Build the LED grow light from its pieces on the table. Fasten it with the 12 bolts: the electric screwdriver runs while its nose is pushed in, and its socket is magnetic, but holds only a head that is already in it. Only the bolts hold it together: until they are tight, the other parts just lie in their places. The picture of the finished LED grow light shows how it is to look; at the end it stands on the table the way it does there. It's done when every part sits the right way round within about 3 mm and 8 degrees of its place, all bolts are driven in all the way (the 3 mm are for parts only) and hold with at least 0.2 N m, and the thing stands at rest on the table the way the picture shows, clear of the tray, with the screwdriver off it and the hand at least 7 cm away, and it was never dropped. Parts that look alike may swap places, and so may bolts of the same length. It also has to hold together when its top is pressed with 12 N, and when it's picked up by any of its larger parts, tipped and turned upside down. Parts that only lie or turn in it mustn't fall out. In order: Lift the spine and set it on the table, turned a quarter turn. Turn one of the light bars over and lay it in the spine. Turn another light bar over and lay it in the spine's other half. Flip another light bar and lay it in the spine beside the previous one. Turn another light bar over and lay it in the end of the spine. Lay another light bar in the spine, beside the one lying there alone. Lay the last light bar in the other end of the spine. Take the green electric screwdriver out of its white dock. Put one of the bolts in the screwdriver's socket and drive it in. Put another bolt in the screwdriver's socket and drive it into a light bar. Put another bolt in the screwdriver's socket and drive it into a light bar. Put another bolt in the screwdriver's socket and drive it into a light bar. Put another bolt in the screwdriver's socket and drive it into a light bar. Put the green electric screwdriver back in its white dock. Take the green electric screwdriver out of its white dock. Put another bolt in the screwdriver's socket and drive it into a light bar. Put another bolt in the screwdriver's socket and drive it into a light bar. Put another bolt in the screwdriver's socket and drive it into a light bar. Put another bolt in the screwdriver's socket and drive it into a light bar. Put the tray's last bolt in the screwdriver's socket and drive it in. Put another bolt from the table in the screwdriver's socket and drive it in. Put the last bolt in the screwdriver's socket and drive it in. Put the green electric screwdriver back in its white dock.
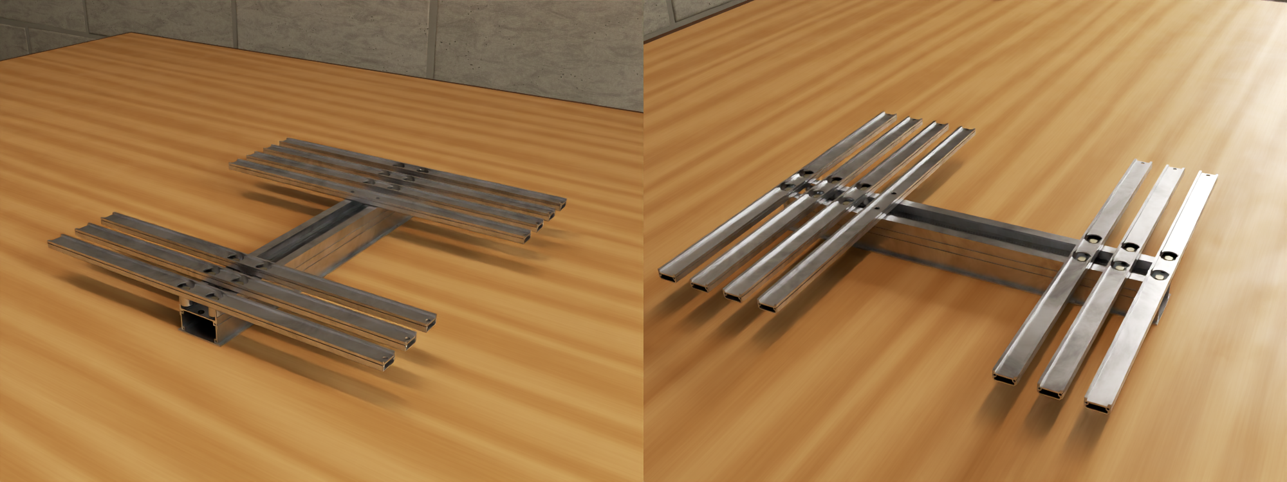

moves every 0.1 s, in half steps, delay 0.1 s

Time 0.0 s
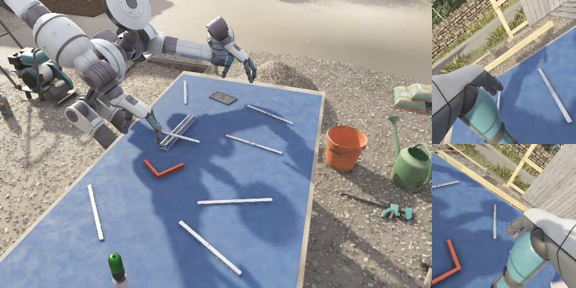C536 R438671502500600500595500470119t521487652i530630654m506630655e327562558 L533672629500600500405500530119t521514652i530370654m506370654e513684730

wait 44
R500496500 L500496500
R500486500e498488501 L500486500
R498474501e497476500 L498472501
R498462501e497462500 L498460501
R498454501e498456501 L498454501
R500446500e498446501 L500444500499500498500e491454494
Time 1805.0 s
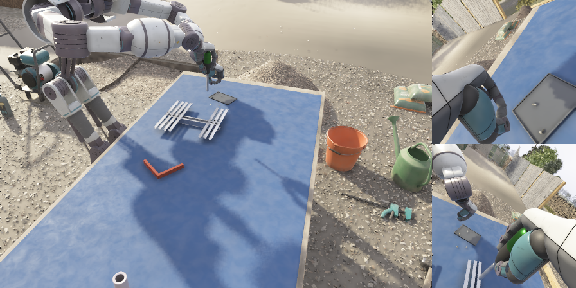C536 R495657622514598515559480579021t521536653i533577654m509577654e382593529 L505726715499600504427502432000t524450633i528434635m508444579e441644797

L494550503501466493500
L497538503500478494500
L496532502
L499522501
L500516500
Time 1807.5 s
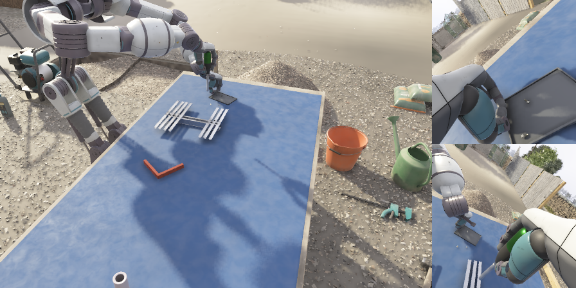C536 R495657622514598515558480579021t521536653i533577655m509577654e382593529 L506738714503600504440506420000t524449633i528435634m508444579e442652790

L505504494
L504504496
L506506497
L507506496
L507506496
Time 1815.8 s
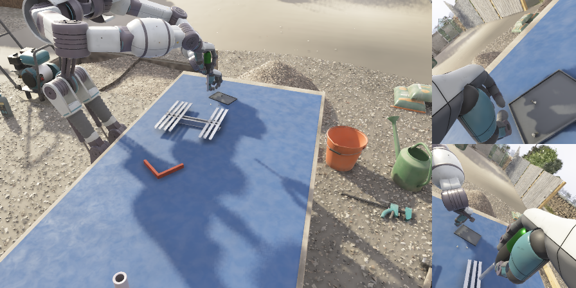C536 R495658622514598515558480579021t521536653i533577654m509577654e382593529 L504733715500600505428503431000t524456634i527427635m509445593e441647795

L507500493500552514500
L508500491500558514500
L507500490500562514500e491468527
Rm499487495 L507500490501562517500
L508498491501562517500
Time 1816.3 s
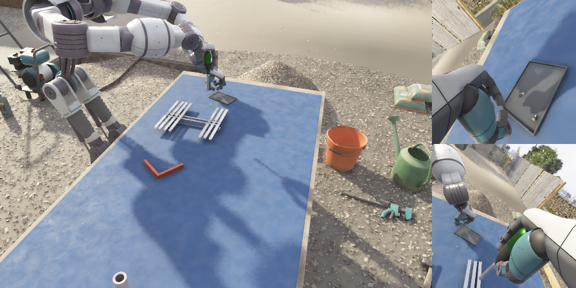C536 R495657622514598515558480579021t521536653i533577654m509577654e382593529 L506733713491599509405494470000t524456634i527427635m509445593e440640801

L507500490499562516500
L508500491499564516500e495472520
Ri498484495 L507498490499564516500
L507500490499562516500
L507500490499562516500
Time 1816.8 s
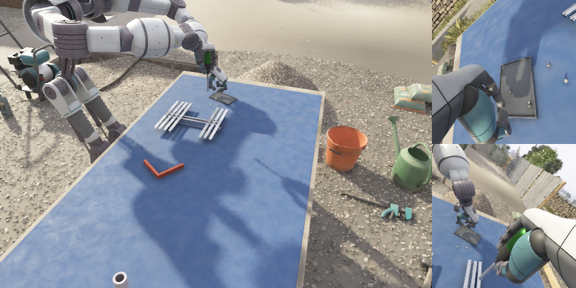C536 R495657622514598515558480579021t521536653i534576655m508577654e382593529 L507733711484597518405480524000t524456634i527427635m509445593e439635804

Rt503529490 L507500490501562517500
Ri497485495m500488495 L505500489501562517500e515482487
Rt503528491 L507500487501562517500
Ri497486495 L508500488501562517500
L505502489501562517500
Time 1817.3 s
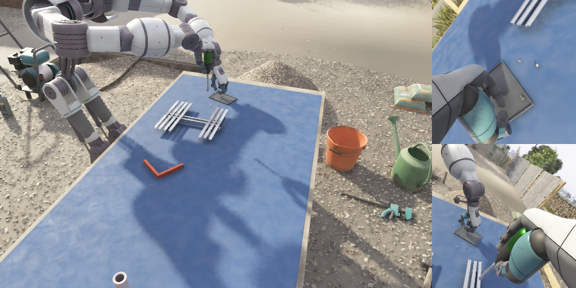C536 R495657622514598515558480579021t521536653i534576655m509577654e382593529 L508733708483594529435467568000t524456634i527427635m509445593e443631800

Rt503527491 L505500489499562516500
Rm499489495 L505498489495562514500e520500472
L504498490493562513500
Rt503528491 L504500493492562512500
Ri498485495m500488495 L503500491490562510500
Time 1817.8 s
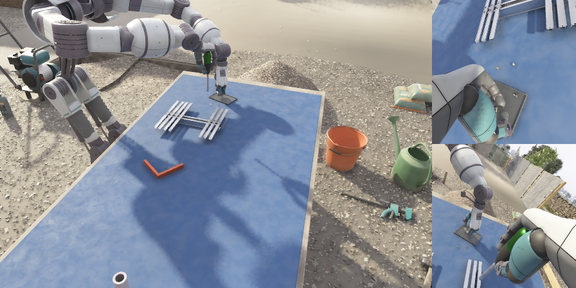C536 R495657622514598515558480579021t521536653i534577655m508577654e382593529 L510733706491594533490466594000t524456634i527427635m509445593e447633794

L504502493489562512500
L504500493488562510500
L504498493488562510500e519514460
L504500493489564509500
Ri497486495 L505500491489564509500
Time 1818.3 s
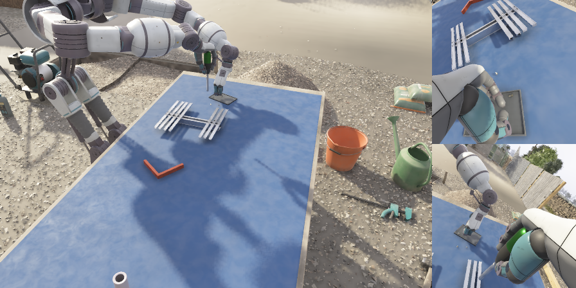C536 R495657622514598515558480579021t521536653i534576655m509577654e382593529 L512733704500597524544478587000t524456634i527427635m509445593e451637785

Rt503527491m500489495 L504502493490562510500
L505500494490562510500e524510443
L505500494490562510500
Rt503528491 L507500493490562510500
Rm499488495 L504502493490562510500
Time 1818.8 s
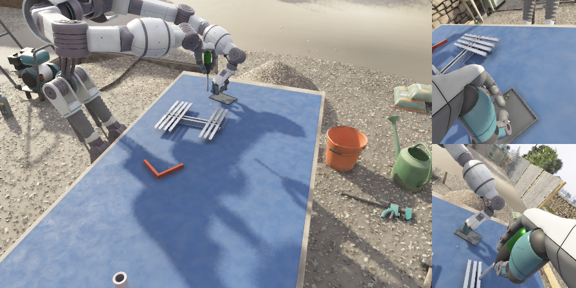C536 R495658622514598515559480579021t521536653i534576655m509577654e382593529 L513733701502599513584491553000t524456634i527427635m509445593e456640772

L507500493492564509500e522500438
L507498493490564507500
L508498494492562509500
L507500496492556509500
L507500496493550507500
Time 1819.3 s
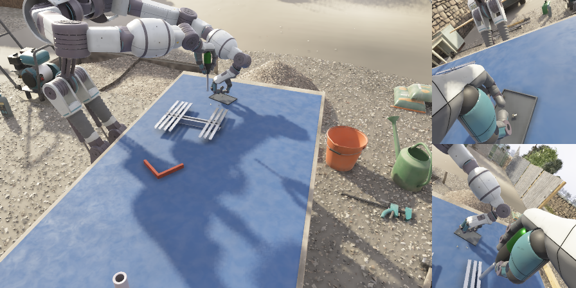C536 R495657622514598515559480579021t521536653i534576655m509577654e382593529 L514733699498600502600502504000t524456634i527427635m509445593e460641758

L504500496496538504500e509494464
L503500497499528501500
L503500500500516500500
L500502500
Rt504528491
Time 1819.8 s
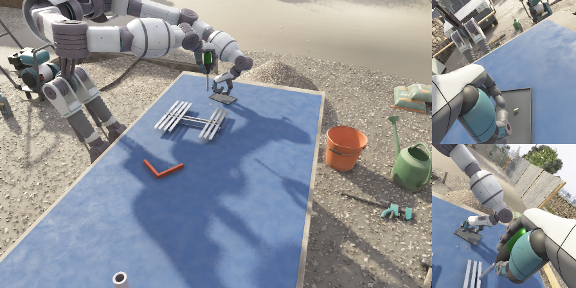C536 R495658622514598515559480579021t521536653i534576655m509577654e382593529 L515733698497600500599503487000t524456634i527427635m509445593e462641752

hold
hold
hold
hold
hold
hold
hold
hold
hold
hold
Ri497485495
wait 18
L500502503
L502504507
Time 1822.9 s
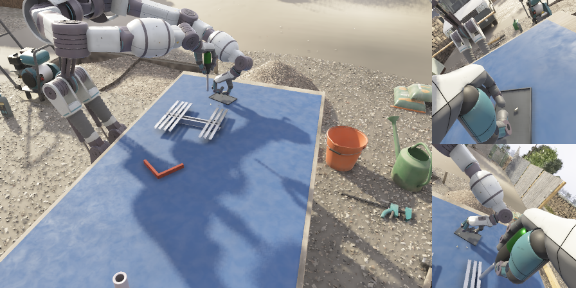C536 R495658622514598515558480579021t521536653i534576655m509577654e382593529 L515733699497600501599503487000t524456634i527427635m509445593e462641752

L502506510
L500506511
L499506510500498500500
L499506510
L500506508
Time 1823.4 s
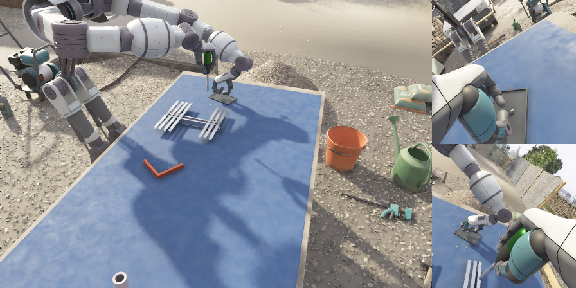C536 R495657622514598515558480579021t521536653i534576655m509577654e382593529 L515735701497600501599503488000t524456634i527427635m509445593e461642754

L502508510
L502508510500498500500
L500508511
L500506508
L500508506
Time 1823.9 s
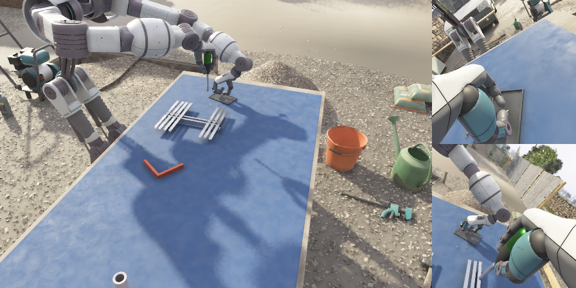C536 R495658622514598515558480579021t521536653i534576655m509577654e382593529 L515737704497600501599503489000t524456634i527427635m509445593e461643754

L500508503
L500508500
L500506500
L500504500
L499504501
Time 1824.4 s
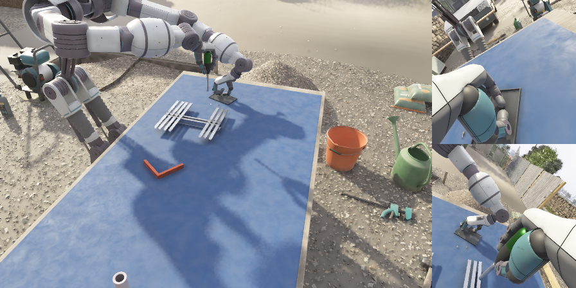C536 R495658622514598515559480578021t521536653i534576655m509577654e382593529 L515738704497600501599503489000t524456634i527427635m509445593e461644754

L500504500
L500504500
L499504499
hold
L499504501
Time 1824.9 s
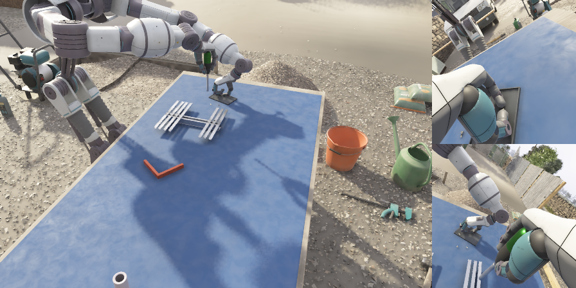C536 R495657622514598515558480579021t521536653i534576655m509577654e382593529 L515739704497600501599503489000t524456633i527428635m509445593e460644753

L500500500
hold
L500500500
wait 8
Lt500496500i500503500
L499502501t500495500i500505500
hold
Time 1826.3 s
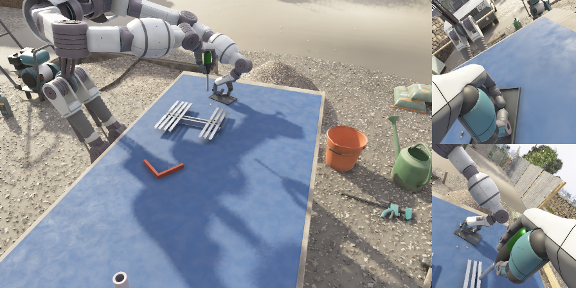C536 R495657622514598515558480579021t521536653i534576655m509577654e382593529 L515739704497600501599503489000t524452633i527431635m509445593e460644754

Lt500496500i500504500
Lt500499499i500501500m500500499
Lt500499499i500501500m500500496
Li500502499
Lm500500496
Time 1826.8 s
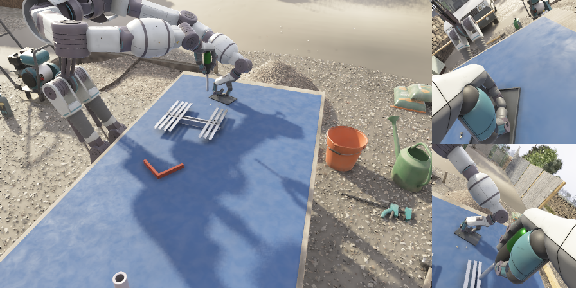C536 R495658622514598515558480579021t521536653i534576655m509577654e382593529 L515739704497600501599503489000t524451633i528433635m509445590e460644754

Lm500500497
Li500501500
Lm500500498
hold
hold
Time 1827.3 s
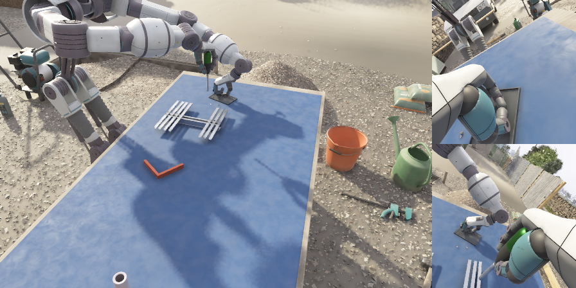C536 R495657622514598515558480579021t521536653i534576655m509577654e382593529 L515739704497600501599503489000t524451633i528433635m509445586e460644754

hold
Lt500497499i500502499
Lt501495498i501504498m500500498
Lm500500496
L500498500t501498499i501502499
Li500502499m500500499
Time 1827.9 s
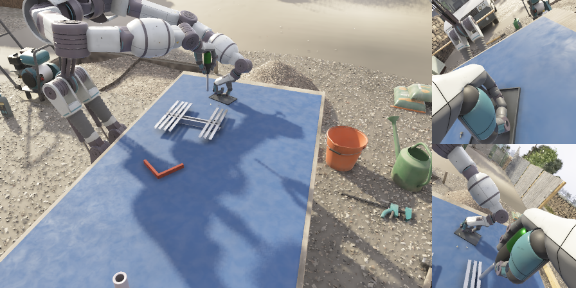C536 R495658622514598515558480579021t521536653i534576655m509577654e382593529 L515739704497600501599503488000t524449633i528434635m509445582e460644754

L500496500
L500494500m500500501
L500490500m500500501
L500490500
L500488500m500500501
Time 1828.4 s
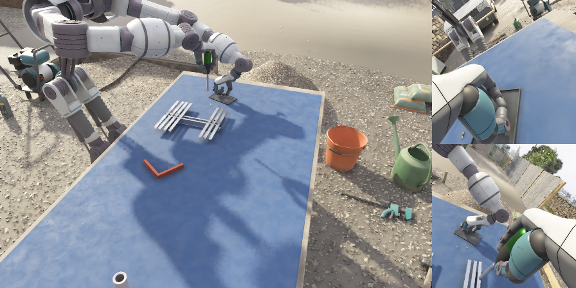C536 R495657622514598515558480579021t521536653i534576655m509577654e382593529 L515738704497600501599503488000t524449633i528434635m509445583e460643754

L500488500
hold
hold
hold
Lt500498499
hold
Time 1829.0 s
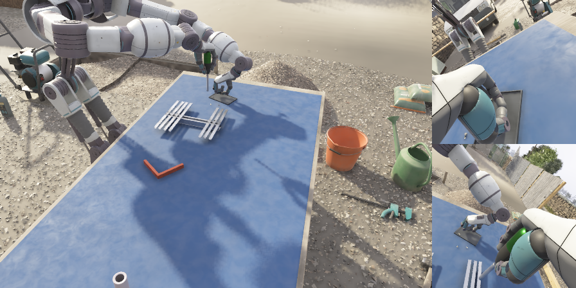C536 R495658622514598515559480579021t521536653i534576655m509577654e382593529 L515736704497600501599503488000t524449633i528434635m509445584e461643755

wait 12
Rm500489495
L500494500
L500490500
L500480500500498500500
L500472500500496500500
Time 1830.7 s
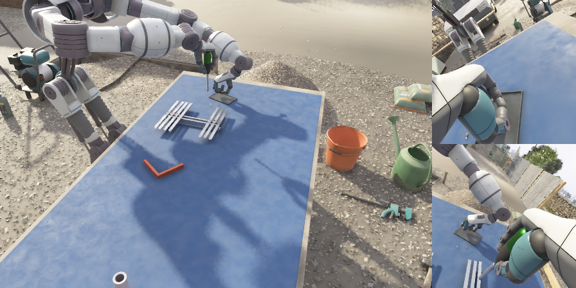C536 R495658622514598515558480579021t521536653i534576655m509577654e382593529 L515734704497600501599503489000t524449633i528434635m509445584e461642756

L500464497503488500500
L498464496504478498500
L497470492507466498500
L497476489508454497500e496490521
L500484486510446498500
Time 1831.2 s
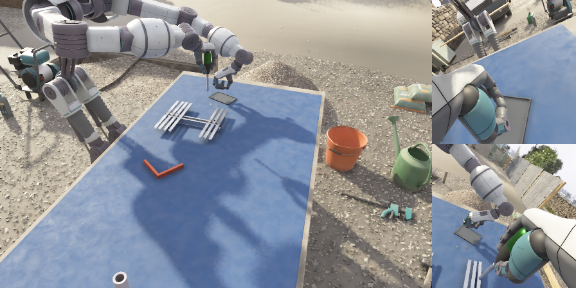C536 R495658622514598515559480578021t521536653i534576655m509577654e382593529 L515726702498600505599501512000t524449633i528434635m509445584e460639761

L500486486511440497500
L497492486511438497500e493498537
L500488486511438494500
L500486486510438495500
L500486486510438495500
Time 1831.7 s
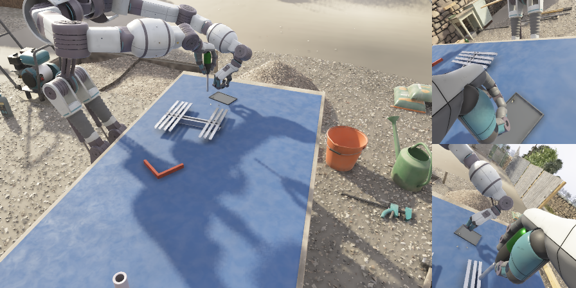C536 R495657622514598515558480579021t521536653i534576655m509577654e382593529 L515723699496599516576493565000t524449633i528434635m509445584e458638769

L498488487510436495500e486488544
L498490487511436494500
Rm499489495 L501488487511438494500
L498490487510438495500
L501488487510438495500e487482540
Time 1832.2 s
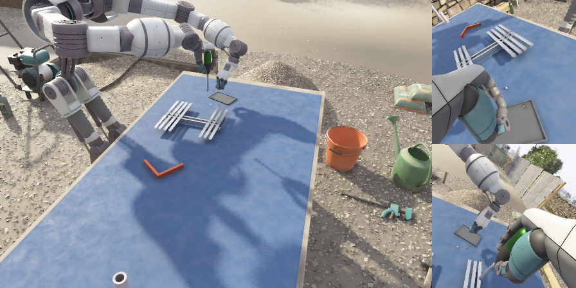C536 R495658622514598515559480578021t521536653i534577655m509577654e382593529 L515720696489597523531481593000t524449633i528434635m509445584e455635779

L501488487511438494500
L501488487511438494500
L501488487511438494500
L500488489511438494500e492472526
L500490489511438494500
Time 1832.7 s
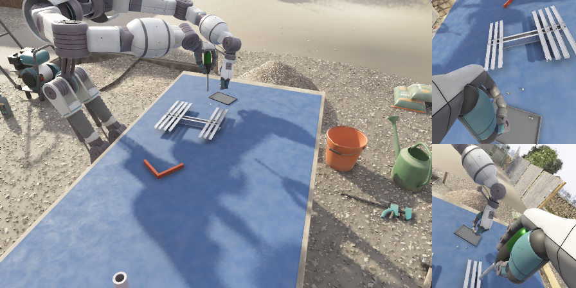C536 R495658622514598515558480578021t521536653i534577655m509577654e382593529 L514717693481595525483471594000t524449633i528434635m509445584e453629786

L500486489511438494500
L498490487513438495500
L500486489513440493500
L500488486511442491500e506476500
R502498504500498500500 L498488487511454486500
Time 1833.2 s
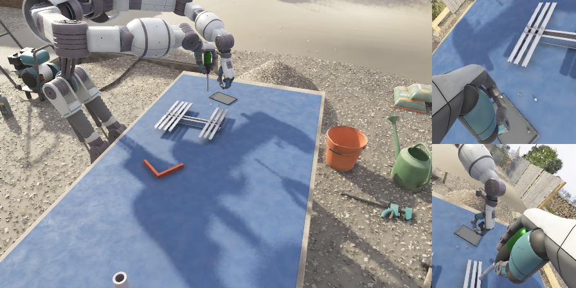C536 R495658622514598515558480579021t521536653i534577655m509577654e382593529 L514714689472594522433465565000t524449633i528434635m509445584e453624788

R503496508500494500500 L495486485509468478500
R508494518500486500500 L492482482507488466500
R511494527500478500500 L490482482507504457500
R515496539500472500500 L487484479507518452500i500503499
R521494547500466500500e554526539 L488484481508526447500
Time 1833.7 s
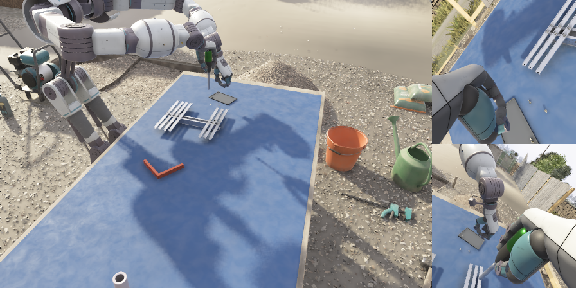C536 R497657628512598517547480586021t521536653i534577655m509577654e388598533 L514710685499596526422482561000t524449633i528434635m509445584e452621790

R524492553500462500500 L485486481508530445500
R524488556500460500500 L485486481507532443500
R522492556500460500500 L485490483508532445500
R524490556500460500500e569516567 L488488483508532445500e482526519
R524490556500460500500 L487490485508532445500
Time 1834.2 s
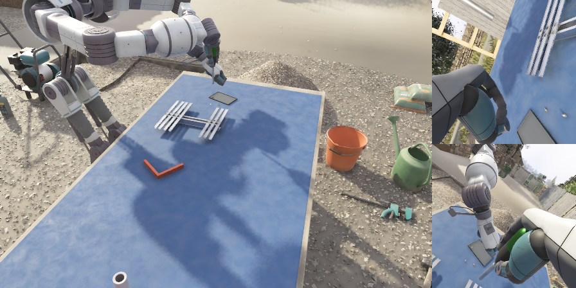C536 R504655643505598521511479597021t521536653i534576655m509577654e404605547 L513705680555580525443514581000t524450633i528434635m509445584e448626795

R523490557497460500500 L487492485508532442500
R520494560497464500500 L488494486508532442500e479538516
R520494566497468500500 L491494486508532442500t501497499
R518500574500476500500e553500580 L493494487508530445500
R515508580500482500500 L494496489508530447500
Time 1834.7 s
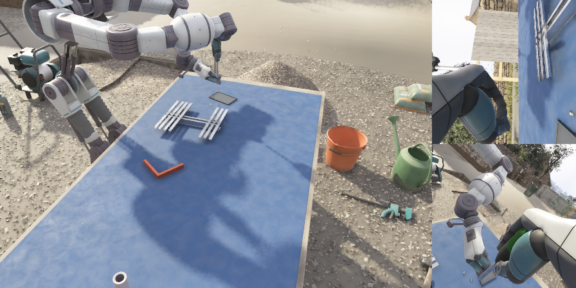C536 R508654660499598521484479596021t521536653i534576655m509577654e420607567 L512701675590543509477528593000t524449633i528434635m509445584e443635799

R512514575 L497494492507526452500
R508518568e526506549 L497498494506522459500e489520506
R504520548 L498500496505516472500
R502516530 L498500496504510481500
R500514511500500500500
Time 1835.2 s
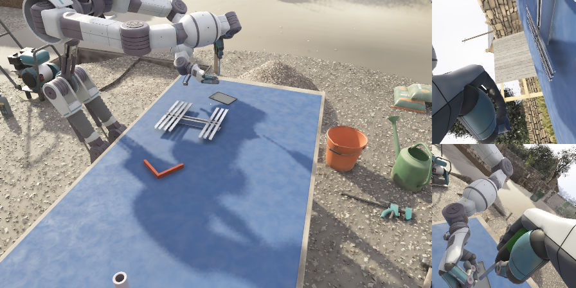C536 R510659673498598520481480596021t521536653i534576655m509577654e426609579 L511699673598518496499528596000t524449633i528434635m509445584e440639800

R500508503
R499502499
hold
hold
hold
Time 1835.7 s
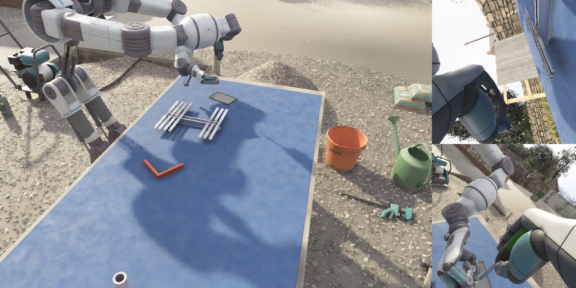C536 R510660673498598520481480596021t521536653i534576655m509577654e426610579 L511699673598517496499527596000t524449633i528434635m509445584e440639800

hold
hold
hold
hold
hold
R500498500
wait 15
R500502500
R499508499
R500516497
R500522494
R500520497i497484494e500508497
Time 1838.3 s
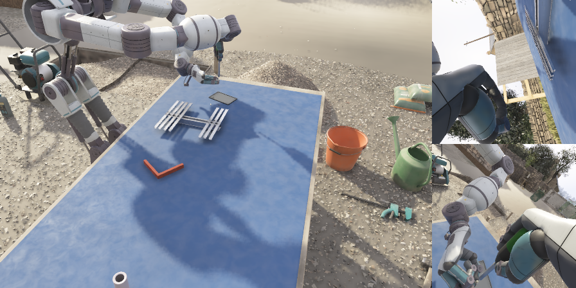C536 R510663672498598520481480596021t521536653i534576655m509577654e426612579 L511699673598518496499527596000t524449633i528434635m509445584e440639800

R499516499
R500508500 L500498500
Lt500497499
Rt503529490
hold
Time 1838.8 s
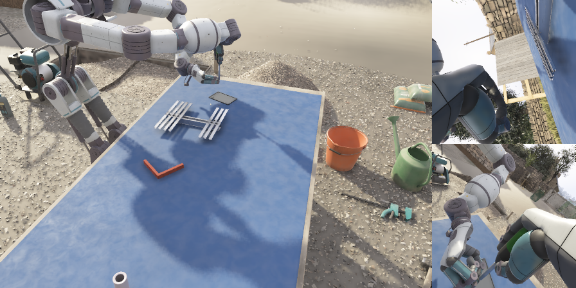C536 R510665672498598520481480596021t521536653i533576655m508577654e426613579 L511699673598517496499528596000t524449633i528434635m509445584e440640801

hold
hold
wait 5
R499500501501498499500
hold
R500500500500500500500
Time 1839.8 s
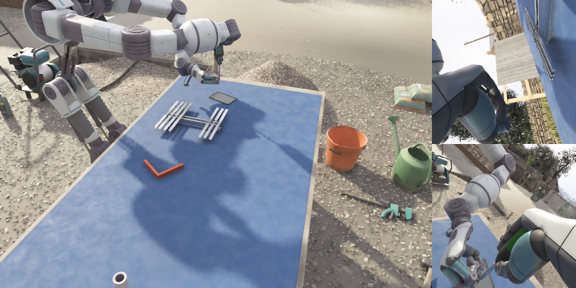C536 R510666672499598521480479596021t521536653i533576655m508577654e426614579 L511699673598518496499527596000t524449633i528434635m509445584e440640801

Lt500497498
R500498500
R499500501
hold
R500500500
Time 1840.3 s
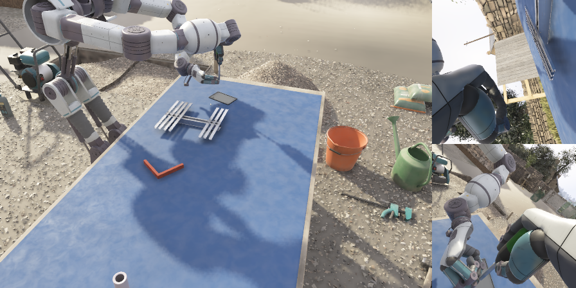C536 R510666672498598520481480596021t521536653i533576655m508577654e426614579 L511699673598518496499527596000t524449633i528434635m509445584e440640801

hold
R500500500
hold
R500498500
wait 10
R499500501
R497500500500506500500
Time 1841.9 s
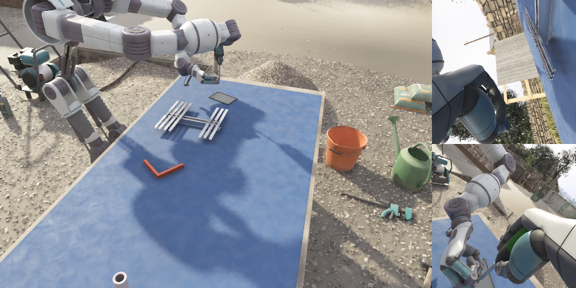C536 R510666672498598520481480596021t521536653i533576655m508577654e426614579 L511699673598517496499527596000t524449633i528434635m509445584e440640801

R497500500500518500500
R497498500501528499500t504529490
R497498500501532499500
R496498499501532499500
R497498500500532500500e479476461
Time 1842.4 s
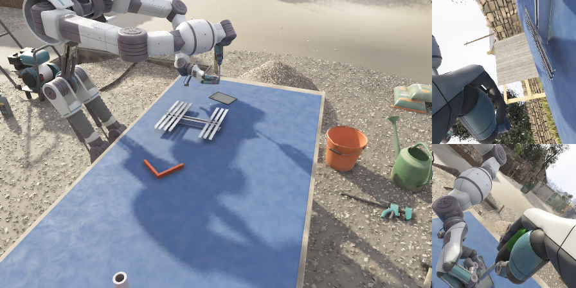C536 R510666673503598520500480598021t521536653i533576655m508577654e422612570 L511699673598517496499527596000t524449633i528434635m509445584e440640801

R497500500500532500500
R499498501500534500500
R496498502501534499500
R497498500501532499500e484456476
R497500500501532499500
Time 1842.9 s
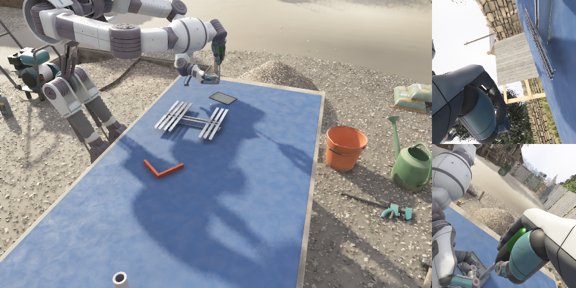C536 R510666673509598518530480593021t521536653i533576655m508577654e417604563 L511699673598517496499527596000t524449633i528434635m509445584e440640801

R499498501500532500500
R497500503500532500500
R497498503500532500500e495410511
R497498503500534500500
R497498503499534499500
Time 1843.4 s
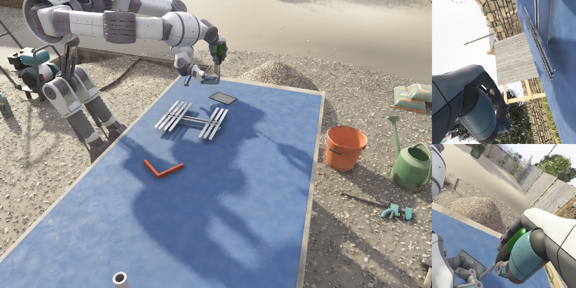C536 R510667673513598516553480583021t521536653i533576655m508577654e415584564 L511699673598517496499527596000t524449633i528435635m509445584e440639800

R496502504499530499500
R499500504500522500500
R496500502499516501500e499420559 Li500502500
R494504500500514503500i498484494e499494504 Le501502501
R497502497500520500500m500488495e499554458
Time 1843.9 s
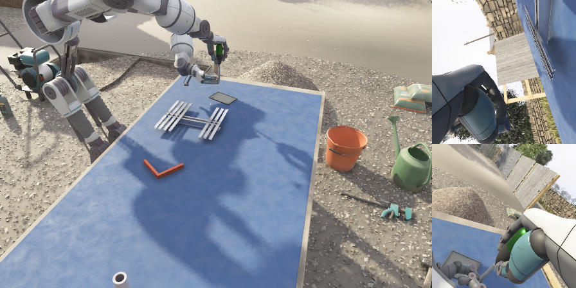C536 R509667674516598512569480570021t521536653i533576655m508577654e416562577 L511699673598518496499528596000t524449633i528435635m509445584e440641801

R504492496500528497500e498574443 Le499492499
R500506497500532500500
R506484503501534499500
R496510504500534503500
R499508504500532500500
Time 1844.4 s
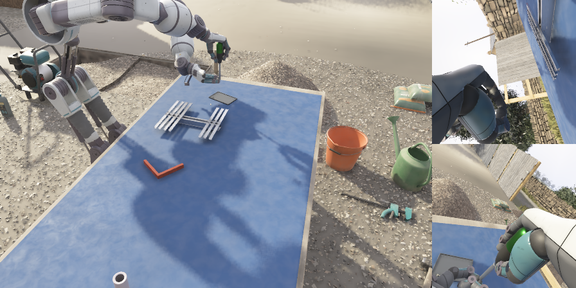C536 R509667673518598508586480548021t521536653i534576654m509577654e416577568 L511699673598518496499527596000t524449633i528435635m509445584e440640801

R503496503499532499500
R500500500500534500500e513512515
R497500503499534499500 Lt501496498
R497500503499532499500
R499496504497532500500t505529490
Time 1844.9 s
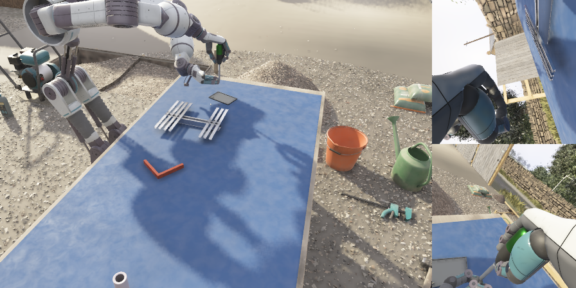C536 R510666673521598502595479521021t521536653i534576654m509577654e419581571 L511699673598517496499528596000t524449633i528435635m509445584e440640801

R499500504499532501500e517498535
R500502503499532501500
R500500503500532500500m499489496
R499506501499534501500e521502539
R500502503497534500500
